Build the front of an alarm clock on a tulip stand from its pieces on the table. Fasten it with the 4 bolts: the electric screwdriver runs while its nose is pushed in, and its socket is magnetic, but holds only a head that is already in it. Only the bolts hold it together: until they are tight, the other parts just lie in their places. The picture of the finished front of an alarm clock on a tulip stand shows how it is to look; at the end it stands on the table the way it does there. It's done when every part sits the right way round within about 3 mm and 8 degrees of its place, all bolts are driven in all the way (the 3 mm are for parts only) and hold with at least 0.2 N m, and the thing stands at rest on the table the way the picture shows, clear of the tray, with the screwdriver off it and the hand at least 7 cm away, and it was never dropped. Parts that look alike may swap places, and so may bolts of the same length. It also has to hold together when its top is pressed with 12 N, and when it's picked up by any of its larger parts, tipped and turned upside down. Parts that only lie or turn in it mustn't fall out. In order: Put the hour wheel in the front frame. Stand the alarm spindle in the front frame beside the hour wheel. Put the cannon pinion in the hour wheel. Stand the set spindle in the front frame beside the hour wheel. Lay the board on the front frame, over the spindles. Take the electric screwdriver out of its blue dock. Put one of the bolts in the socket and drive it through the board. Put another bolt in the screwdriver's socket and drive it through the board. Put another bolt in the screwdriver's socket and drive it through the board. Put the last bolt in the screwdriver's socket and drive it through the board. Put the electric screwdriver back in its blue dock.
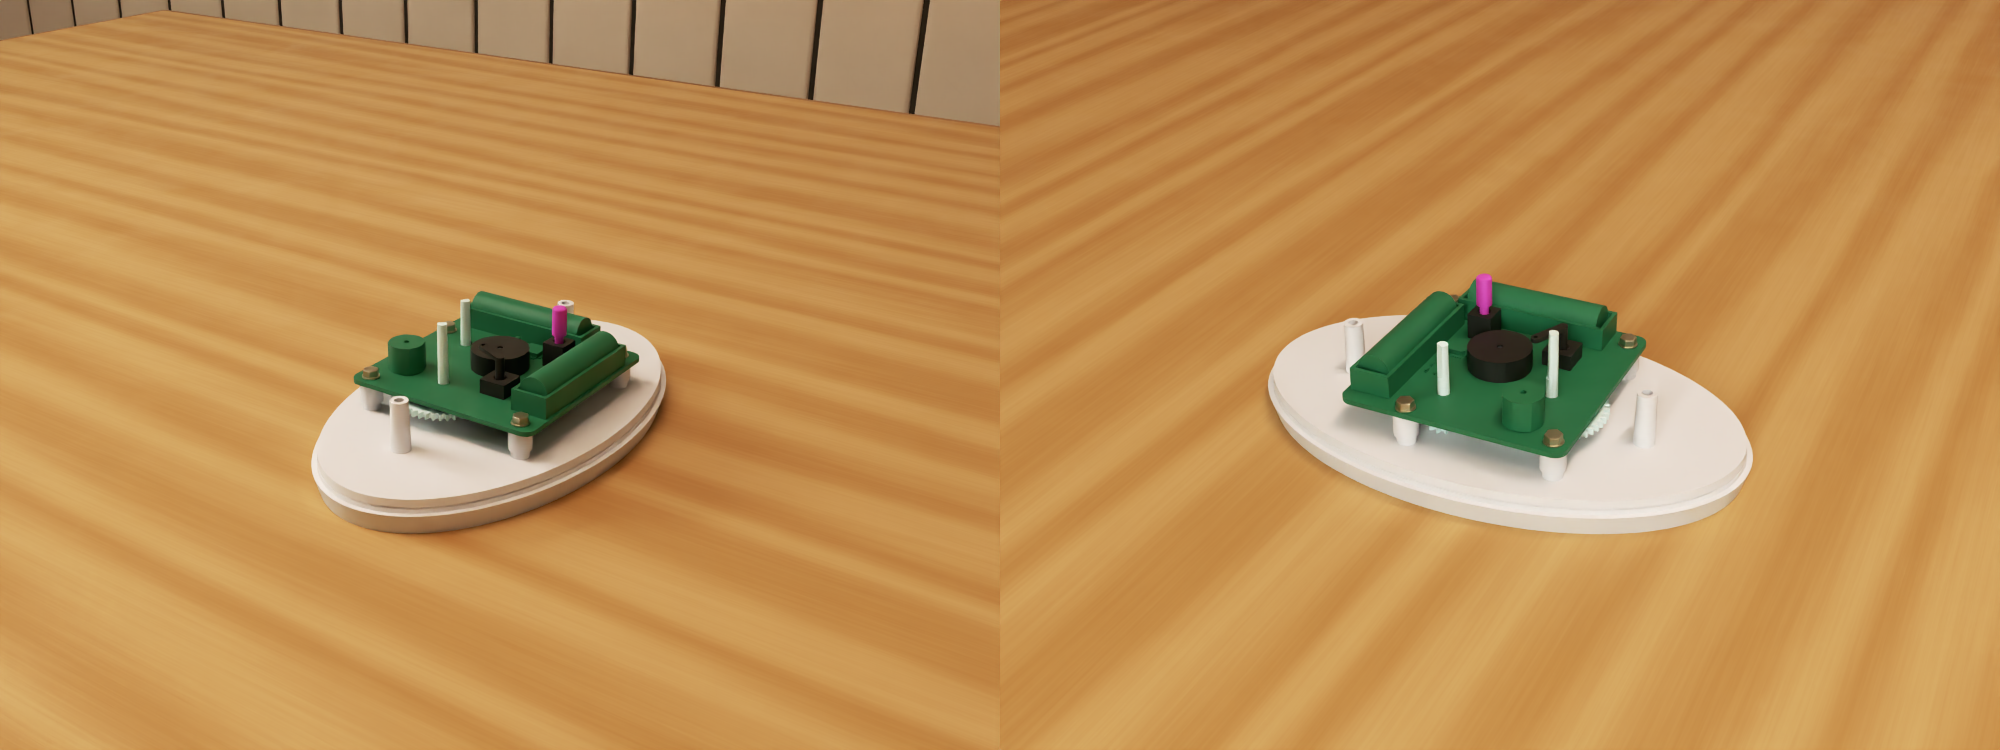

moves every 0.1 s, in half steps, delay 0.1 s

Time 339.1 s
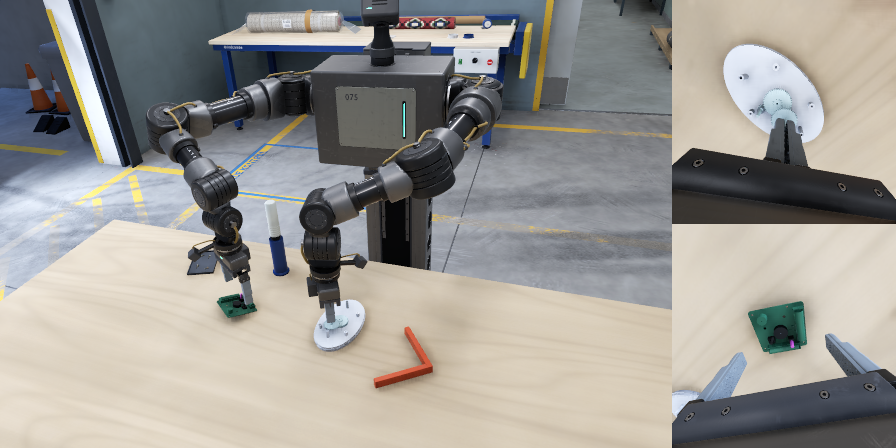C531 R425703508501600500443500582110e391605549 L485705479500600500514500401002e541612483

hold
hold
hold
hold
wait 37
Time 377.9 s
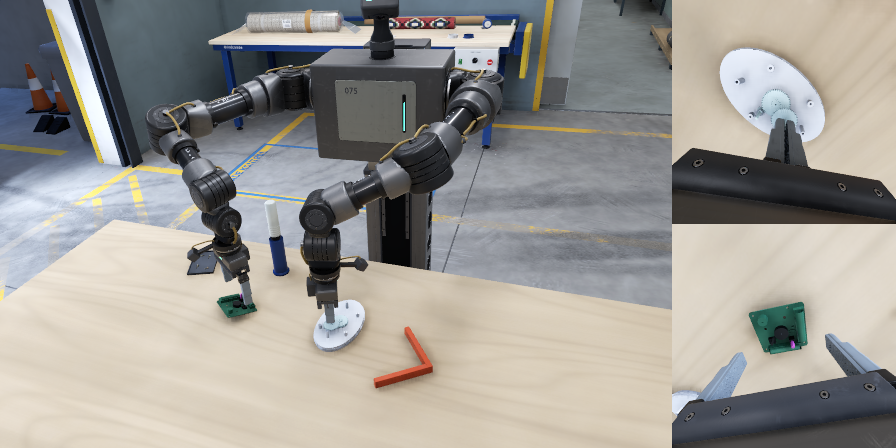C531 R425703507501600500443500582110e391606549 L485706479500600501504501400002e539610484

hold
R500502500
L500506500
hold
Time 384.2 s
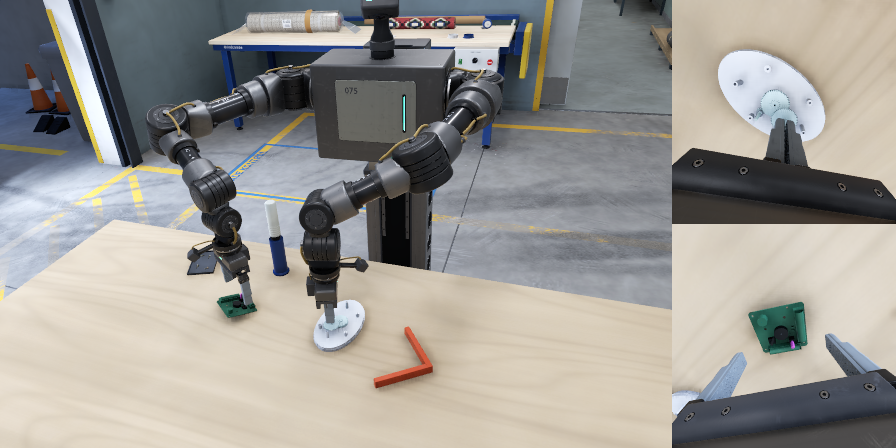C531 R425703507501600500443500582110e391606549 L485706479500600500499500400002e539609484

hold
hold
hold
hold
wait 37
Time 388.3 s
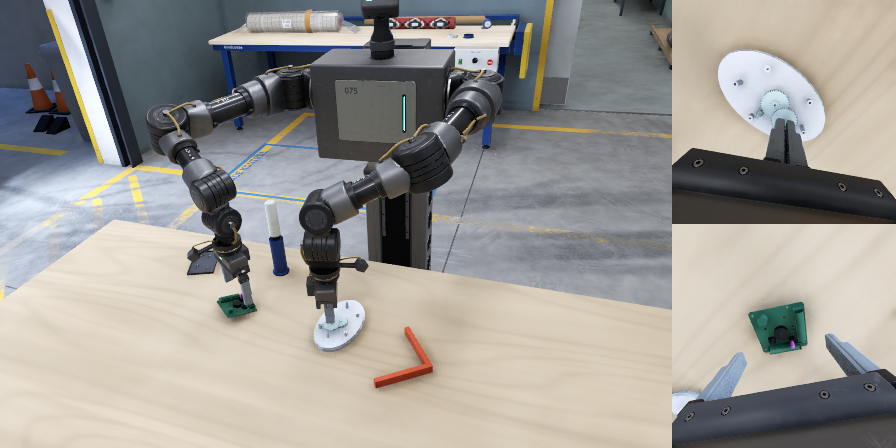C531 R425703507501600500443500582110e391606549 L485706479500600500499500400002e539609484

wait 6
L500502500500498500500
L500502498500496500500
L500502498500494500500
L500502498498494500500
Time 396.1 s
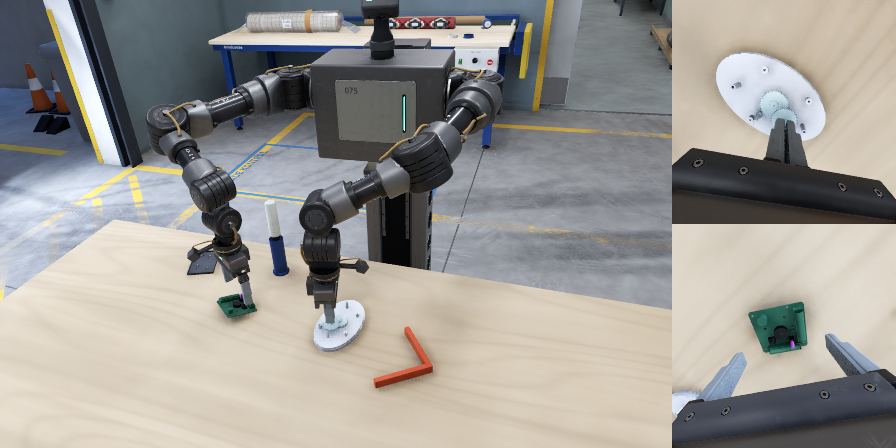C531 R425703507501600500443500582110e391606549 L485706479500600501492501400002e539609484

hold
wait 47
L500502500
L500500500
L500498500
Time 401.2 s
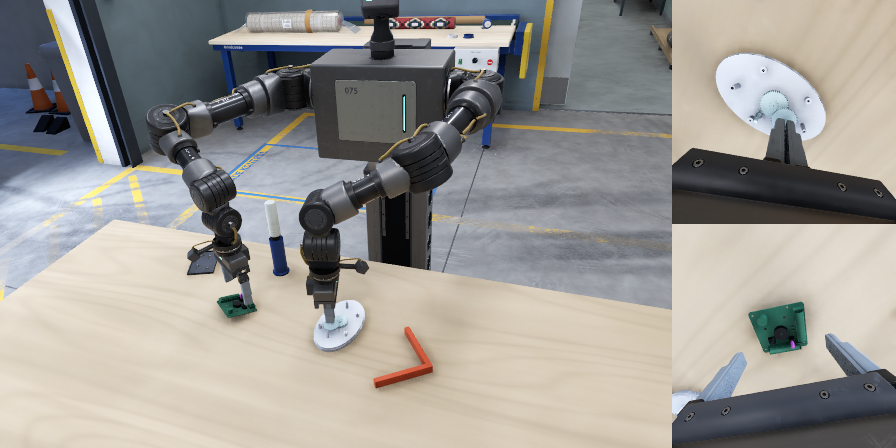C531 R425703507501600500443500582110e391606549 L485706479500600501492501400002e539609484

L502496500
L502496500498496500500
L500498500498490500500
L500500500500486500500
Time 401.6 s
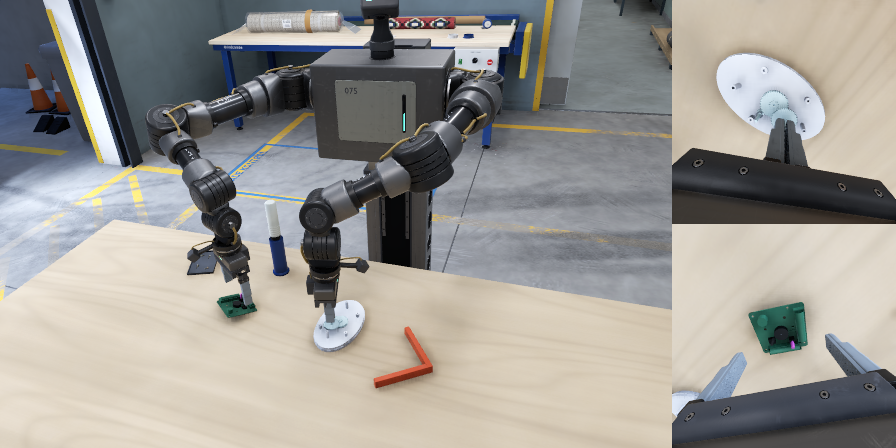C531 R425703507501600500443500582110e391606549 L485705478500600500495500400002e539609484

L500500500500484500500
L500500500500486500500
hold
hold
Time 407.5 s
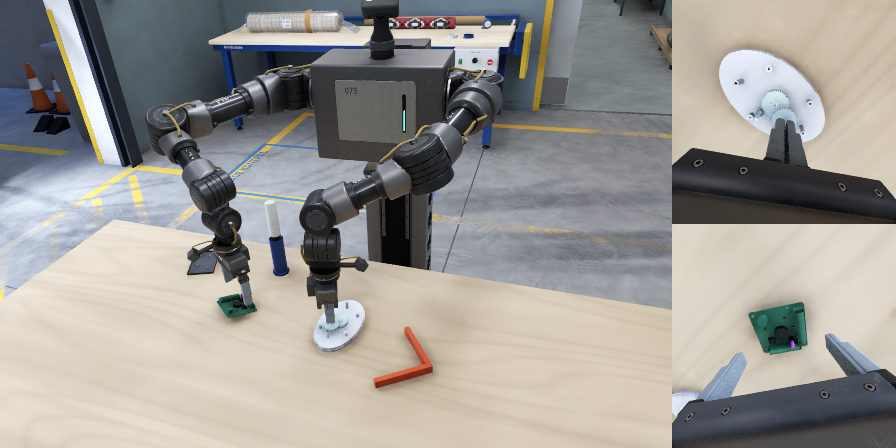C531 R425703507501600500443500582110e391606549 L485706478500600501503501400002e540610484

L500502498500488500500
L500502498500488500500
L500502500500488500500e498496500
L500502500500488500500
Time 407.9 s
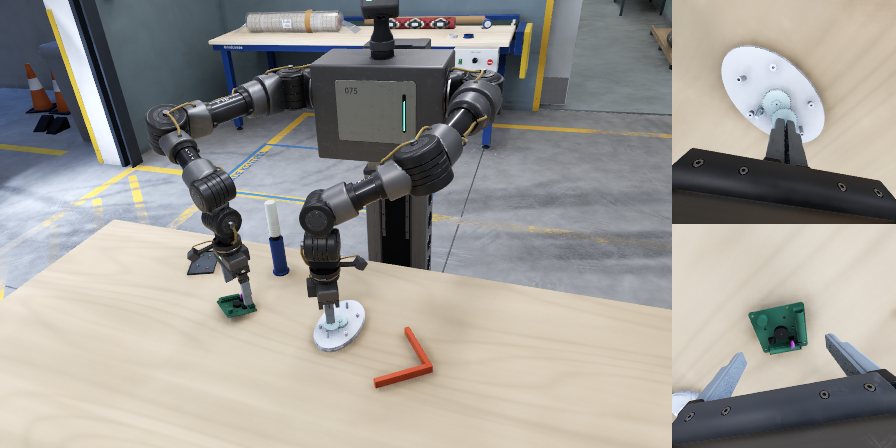C531 R425703507501600500443500582110e391606549 L485706478500600501511501401002e540610484

L500500500498488500500
L500500500498488500500
L500500500500490500500
L500500500500490500500
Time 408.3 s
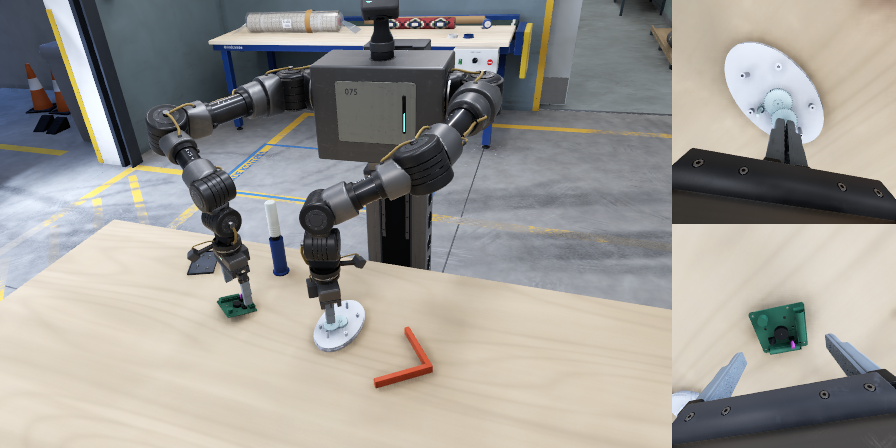C531 R425703507501600500443500582110e391606549 L485706478500600500520500402002e540610484

L500500500500492500500
hold
hold
L500500500500502500500
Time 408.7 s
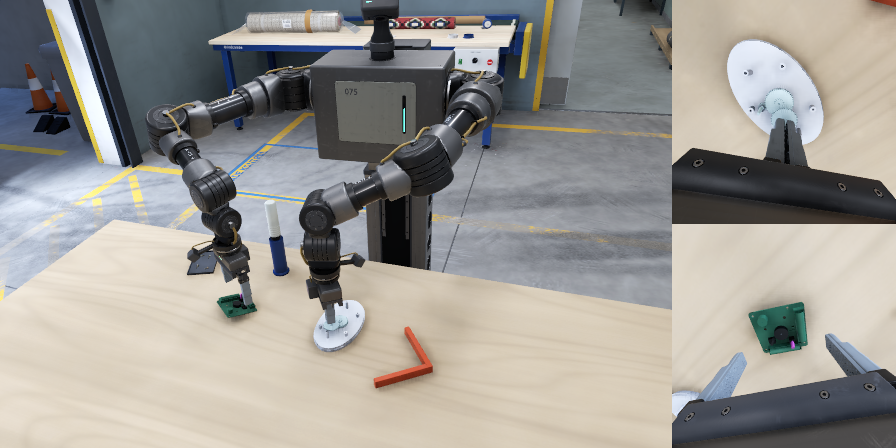C531 R425703507501600500443500582110e391606549 L485706478500600500524500403002e540611484

L500502500500506500500
L500500500500508500500
L502500500500506500500
L502500500500504500500
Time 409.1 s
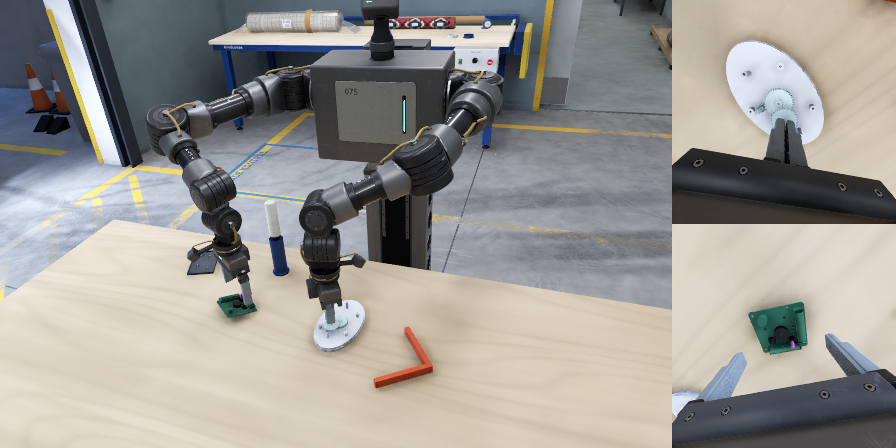C531 R425703507501600500443500582110e391606549 L485706478500600500520500402002e540611484

hold
hold
hold
hold
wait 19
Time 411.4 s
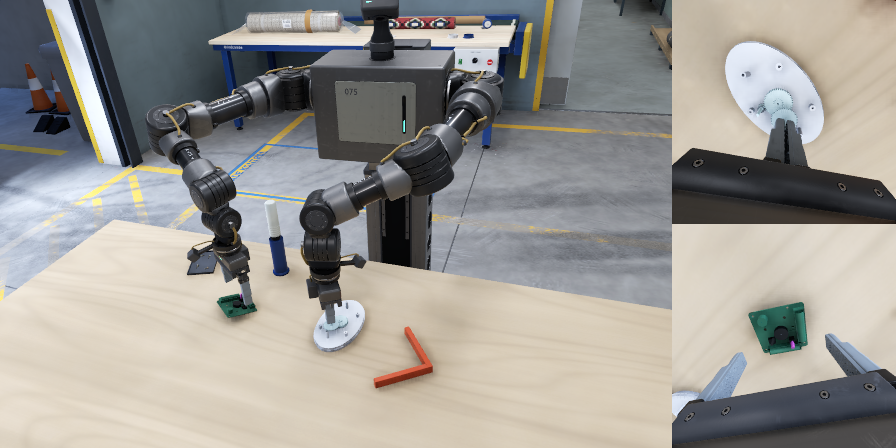C531 R425703507501600500443500582110e391606549 L485706478500600501519501402002e540611484

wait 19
L500500500
L500498500
L500496500500506500500
L500496500500514500500
L500498500500522500500
L500500500500526500500
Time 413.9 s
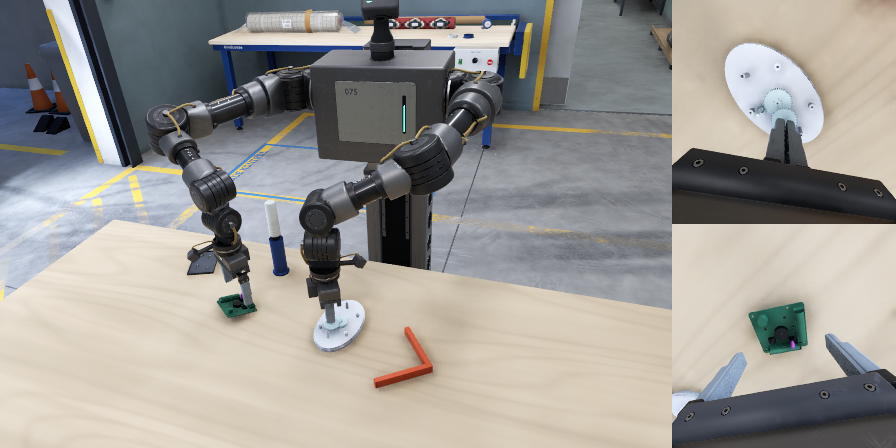C531 R425703507501600500443500582110e391606549 L485705478500600501513501401002e540610484

L500500500500528500500
L500500500498526500500
L500500500498522500500
L502500500500516500500
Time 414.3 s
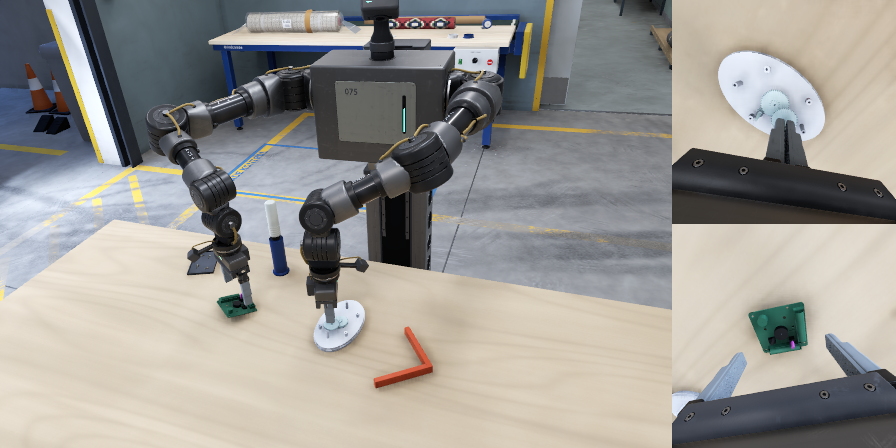C531 R425703507501600500443500582110e391606549 L485705478500600500494500400002e539609484

L502500500500510500500
L500502500
L500502500500500500500
L500502500
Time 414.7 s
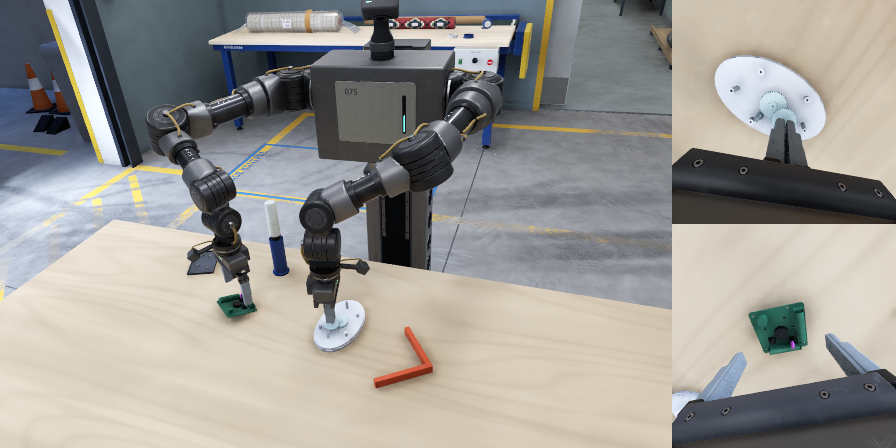C531 R425703507501600500443500582110e391606549 L485706478500600500488500401002e539608484

hold
L500504500
hold
hold
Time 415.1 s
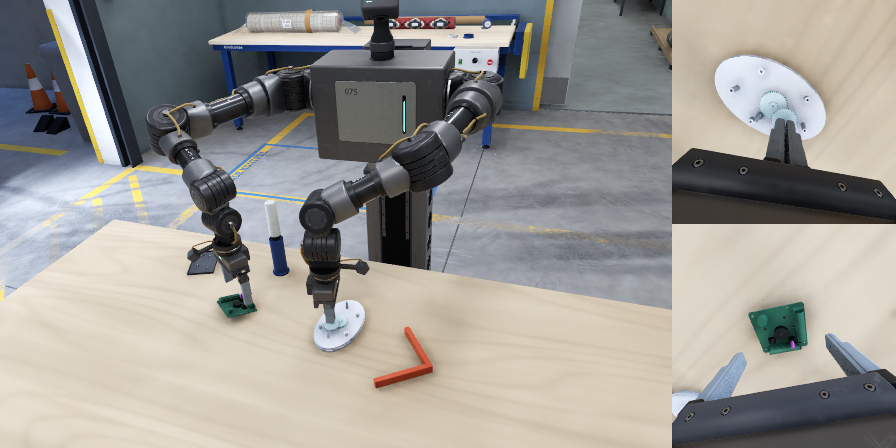C531 R425703507501600500443500582110e391606549 L485706478500600500488500401002e539609484

hold
hold
hold
hold
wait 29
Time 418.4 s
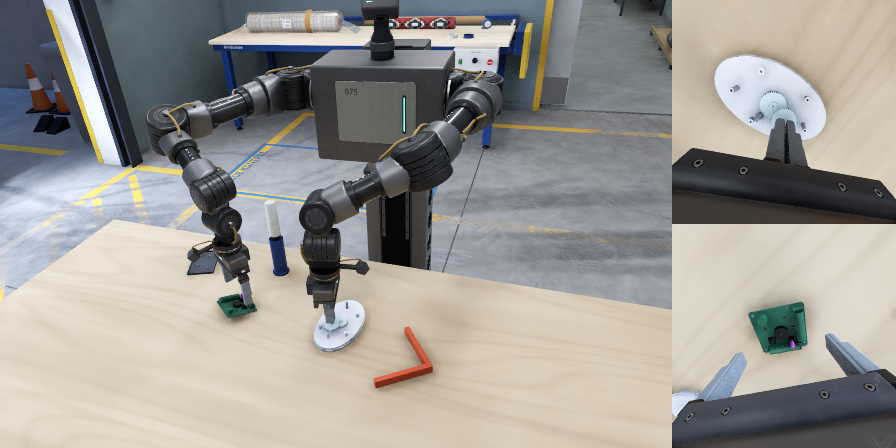C531 R425703507501600500443500582110e391606549 L485706478500600500488500401002e539609484

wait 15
R504496500500498500500 L500498500
R512484497500494500500 L502486498
R525472491500488500460 L506472497
R546466481500480500460 L518462498500498500500
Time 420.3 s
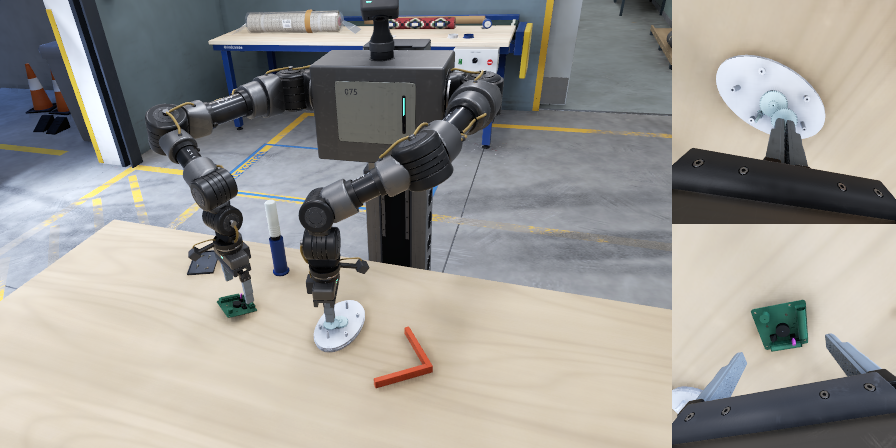C531 R426701507501600500441500581110e391605549 L485704478500600500488500401002e539608484

R568466473500470500460 L534462498500496500500
R583470469500464502460 L556472496500492500500e555472472
R593474466500460502465e564478439 L576480494500490500500
R595484466500458500500 L590486493502488500500
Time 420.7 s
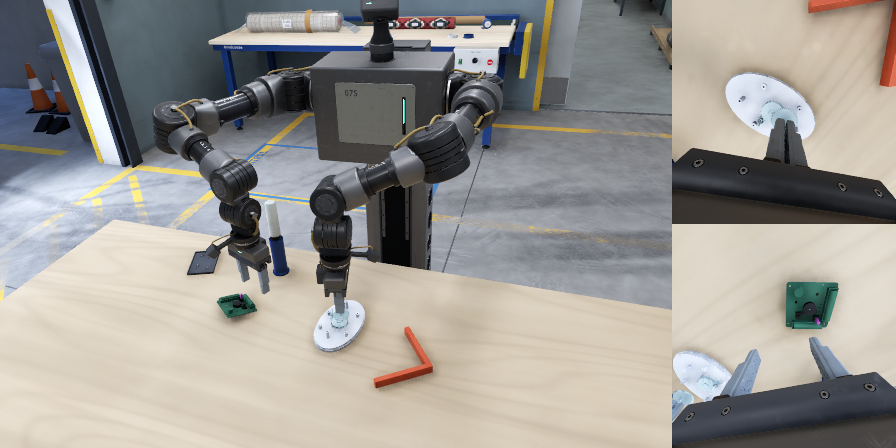C531 R443695501500600500423500563054e402601538 L496697477500600500493500400002e551601478

R597490464500456500500 L596484492502486500500
R599502466500456500500 L600492496502486500500
R599504462500456500500 L598490494500486500500
R597512464500458500500 L596490494500486498500
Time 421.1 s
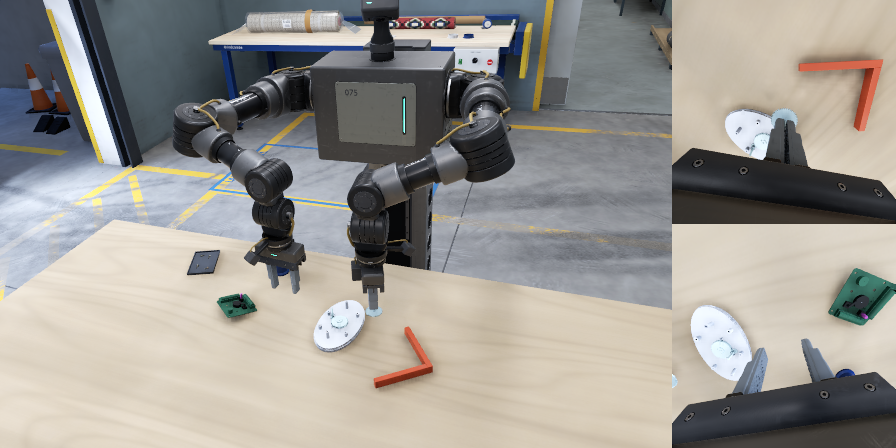C531 R463694493500600501407500536048e419600526 L516695476499600500503500400002e571599472

R597520464500458498500e592508456 L596490494500486498500
R593530466500460498500 L596490494502486500500
R585534469500462500500 L592490494502486500500
R570540475498468500500 L580492494500488500500e577488502
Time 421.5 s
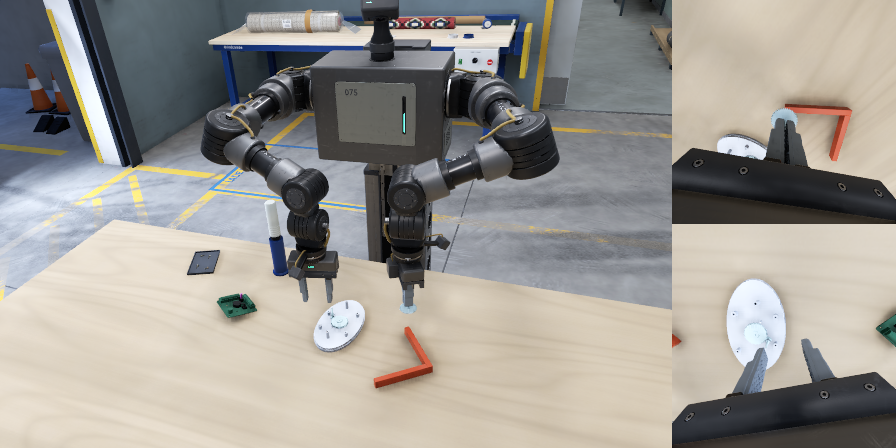C531 R482699486500600502400500507048e438603518 L535692475500600500513500401002e590598471

R552538481498478500500 L562494496500492498500
R529538489498488498500 L538496498
R512532495500494498500 L518500500500498500500
R500520498 L506498499500498500500
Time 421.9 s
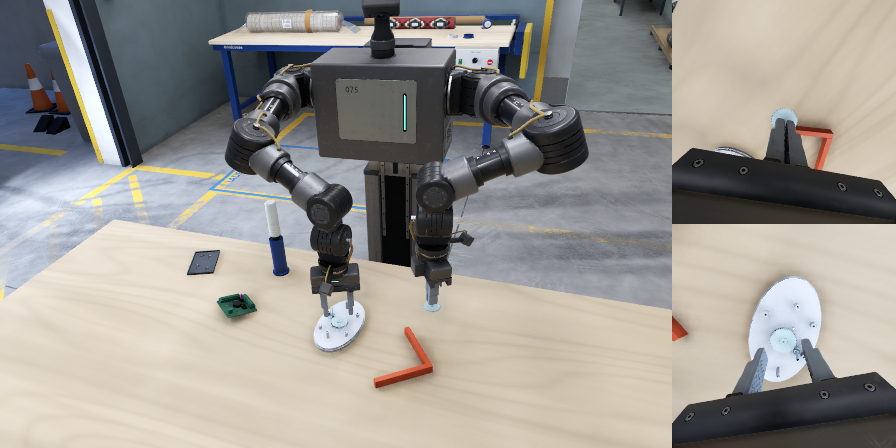C531 R490707483500600501400500496048e448608516 L545692474500600500517500401002e599596471

R500510500
R500504500
hold
hold
hold
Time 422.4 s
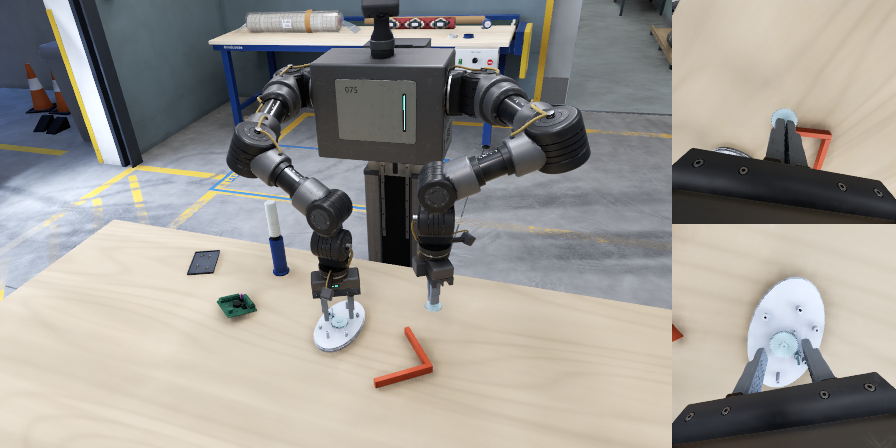C531 R490708483501600501400501496048e448609516 L545692474500600500517500402002e599596471

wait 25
R500502500
R500506500498500502500
R500510500
R500512500
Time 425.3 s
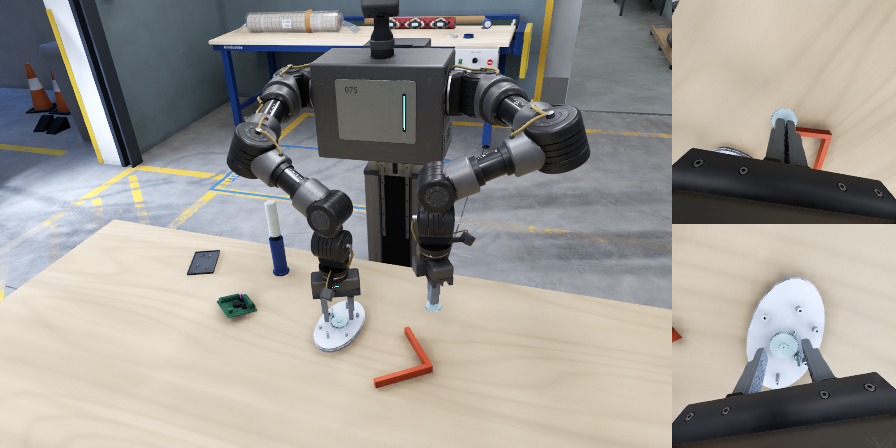C531 R490709483500600500400500496048e448610516 L545692474500600500517500402002e599596471

R500510500500498500500
R500508502
R500506502
hold
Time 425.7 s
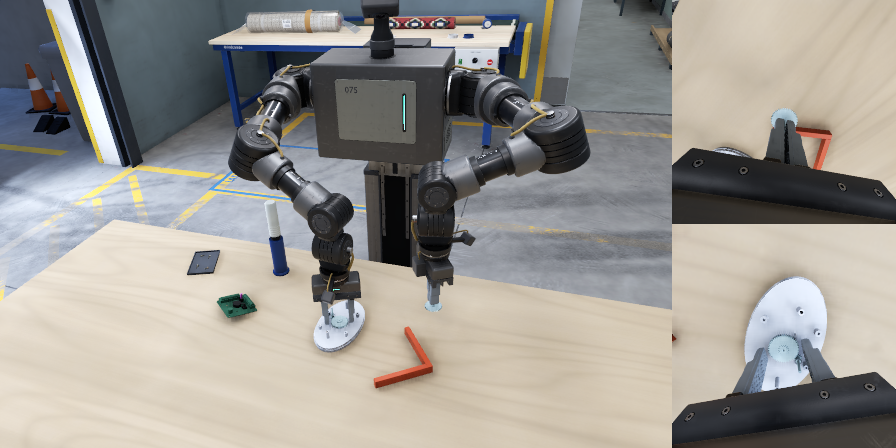C531 R490711483500600501400500495048e449611516 L545692474500600500517500402002e599596471

hold
hold
hold
hold
hold
hold
hold
hold
R500500500
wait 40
R500500500500500500460
R500500500500500500460
R500500500500500500460
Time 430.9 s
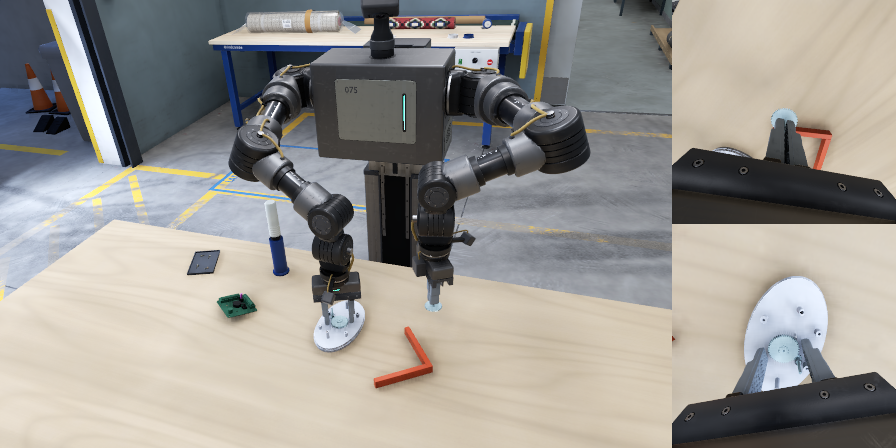C531 R490712483500600500400500495048e449611516 L545692474500600500517500402002e599596471

R500500500500500500460
R500500500500500500490
R500500502500504500490
R500500502500506500490
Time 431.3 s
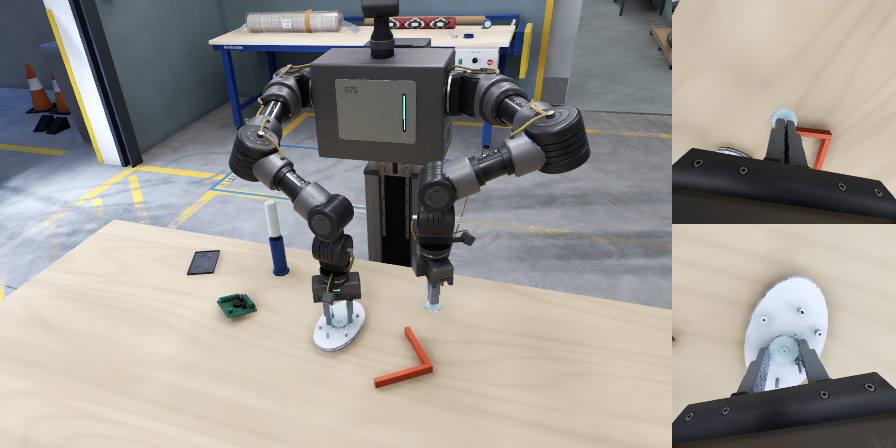C531 R490712483500600501400500496041e449611516 L545692474500600500517500402002e599596471

R500500502500506500500
R500500502500506500500
hold
R500500500500502500514
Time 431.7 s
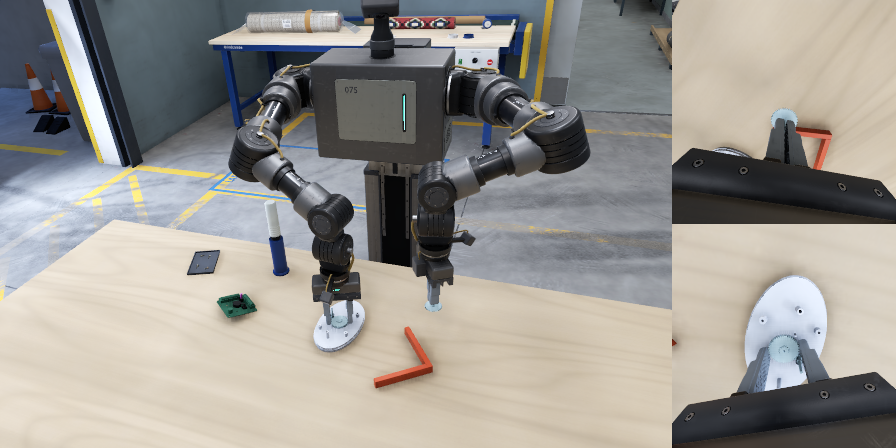C531 R490712483500600500400500500041e449611516 L545692474500600500517500402002e599596471

R500500500500500500507
hold
hold
hold
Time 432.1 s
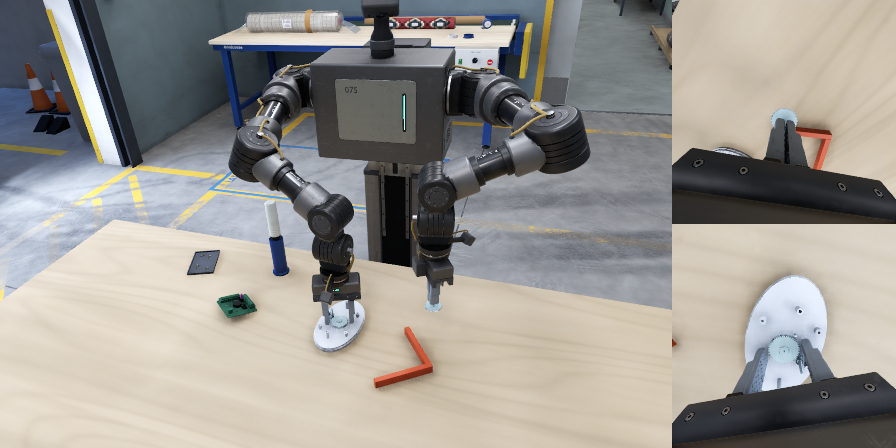C531 R490712483500600500400500500048e449611516 L545692474500600500517500402002e599596471

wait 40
R500498500 L498500500
R500486500 L480502502
R498470500500502500500 L454504503
R492458503500504500500 L434506505500498500500
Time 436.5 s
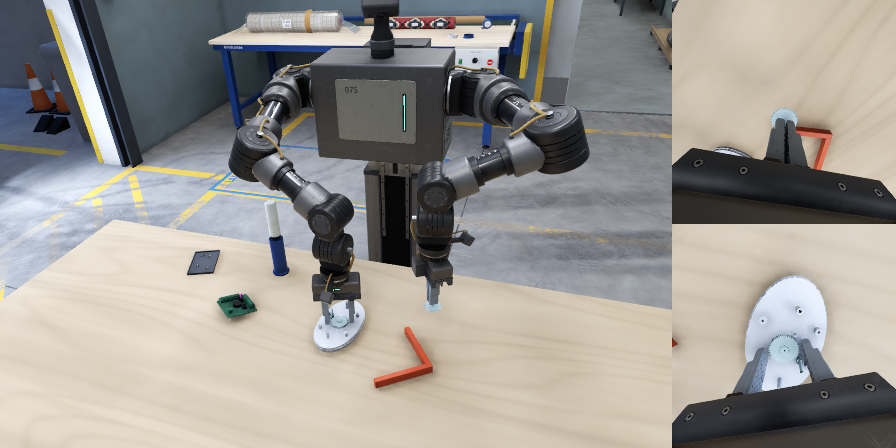C531 R490710483499600500400499500048e448610516 L542692474500600500517500402002e595597471

R483454506500506500540 L424506506
R463462514500514500540 L430506507
R446472522500524500540 L440504506
R426484528502532500540 L438506504498498500500
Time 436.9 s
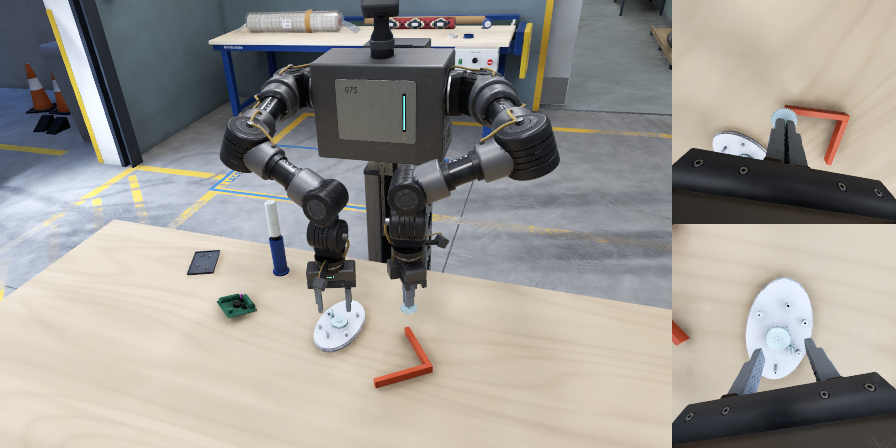C531 R485701485499600500400499508071e439604517 L528693475500600501518501402002e581599471

R415490531502536500532 L426508504e426504508
R407494536500540498500 L412508505500498500500
R405496538500540498500 L400506508500498500500
R405498538500540500500 L396508509
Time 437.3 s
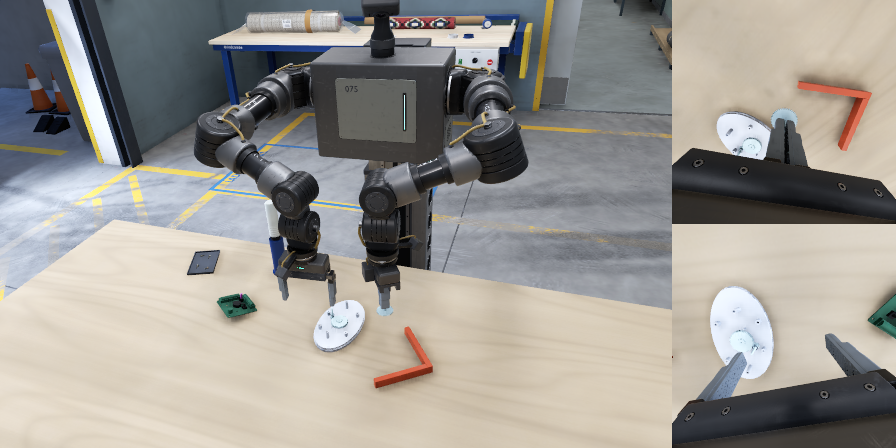C531 R467699491500600500406500534110e421604525 L512695476500600501520501402002e564601473

R405496536500540502500 L396510509498498502500
R403496538502540500500 L406516508
R403496536502540500500e426492558 L418520506498498502500
R407500536500540500500 L444524504500498500500
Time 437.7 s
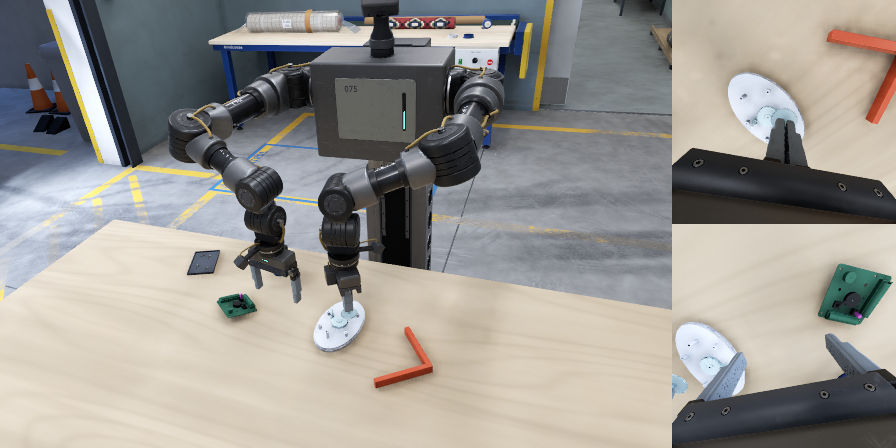C531 R447699499500600500419500559110e404604536 L492698478500600500521500402002e545605480

R411500535500538500500 L468526501
R423504530500534500500 L488522499
R436510523500528502500 L496514500
R457516516500518502500 L502506500
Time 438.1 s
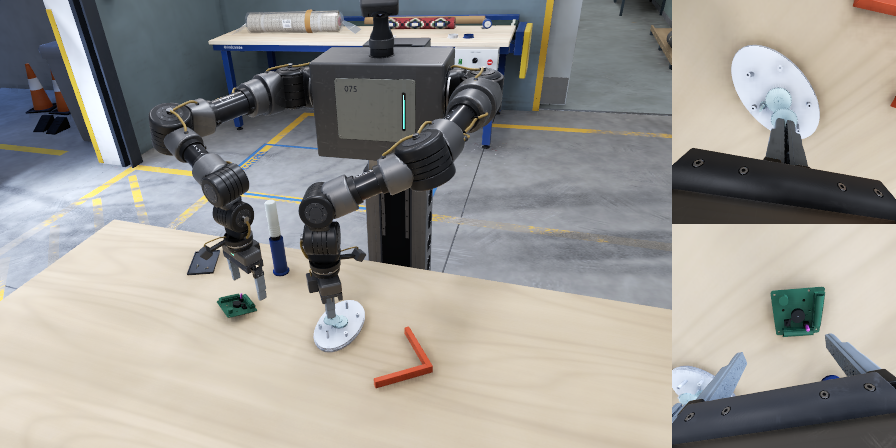C531 R430699506501600500437501578110e393604548 L485702478500600500522500402002e540608483

R475520511502510500500
R488518505500504500500
R496510500500502500500
R500504498
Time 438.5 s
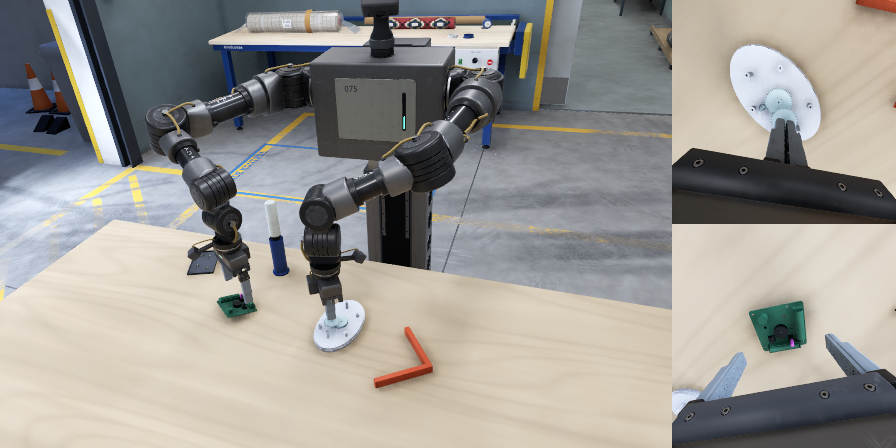C531 R425703508500600500443500582110e391606550 L485703478500600500522500402002e541608483

hold
hold
hold
hold
L500500500
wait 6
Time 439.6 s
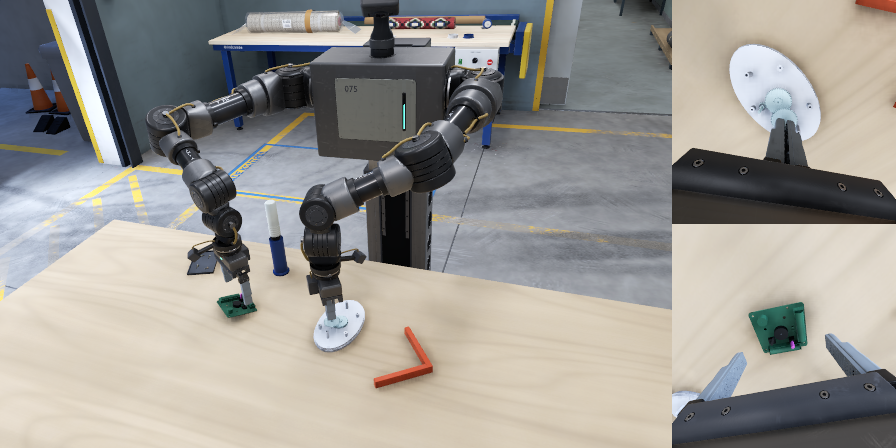C531 R425703507500600500443500582110e391607550 L485703478500600500522500402002e540608483

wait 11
L500500500
L498504500
L498508502
L498508502
L500506500
hold
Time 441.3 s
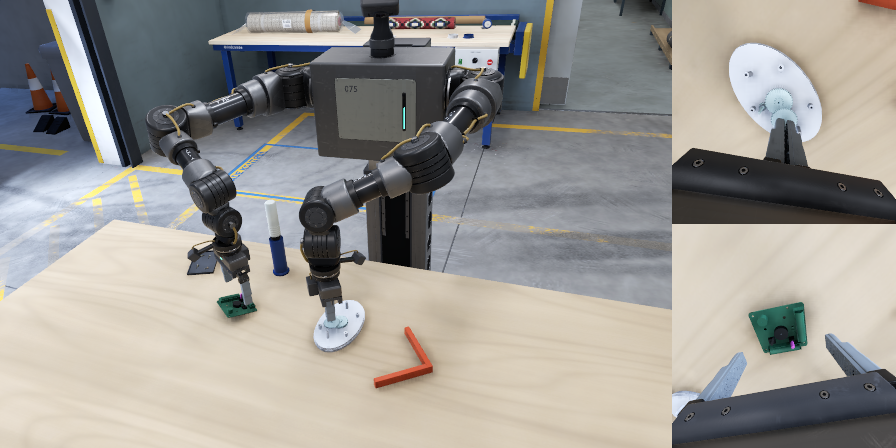C531 R425703507500600500443500582110e391607550 L485704478500600500522500402002e540609484

L502502502
L500502502
L498502502
L500502500
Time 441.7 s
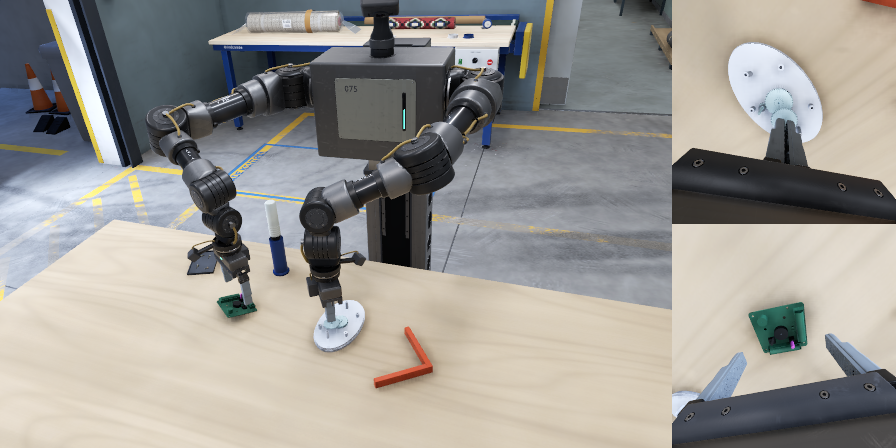C531 R425703507500600500443500582110e391607550 L485705478500600500522500402002e540610484

L502500498
L502500500
L500498504
L498500502
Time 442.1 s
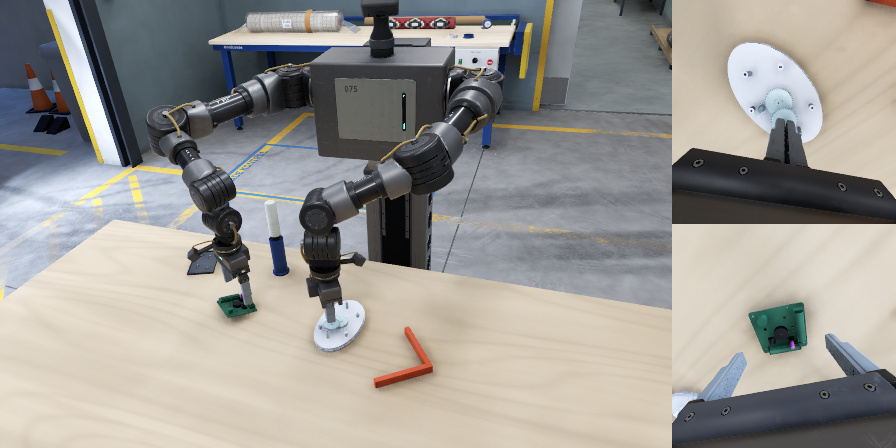C531 R425703507500600500443500582110e391607550 L485705478500600500522500402002e540610484

L498500498
hold
hold
L502500500
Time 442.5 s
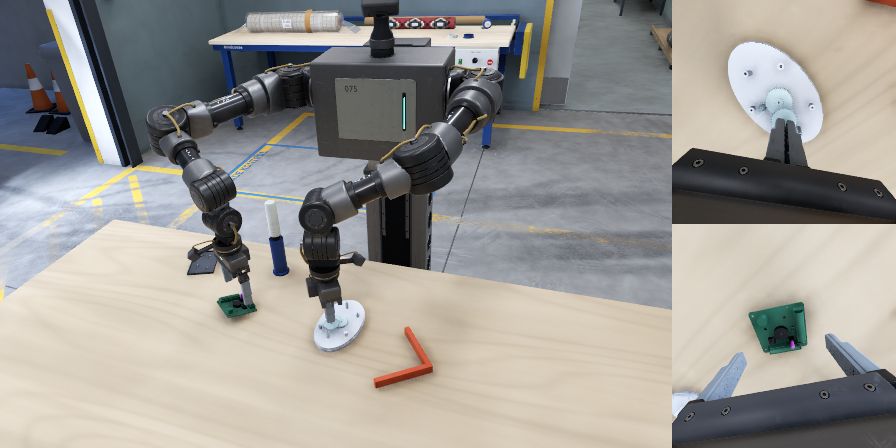C531 R425703507500600500443500582110e391607549 L485705478500600501522500402002e540610484

hold
hold
hold
hold
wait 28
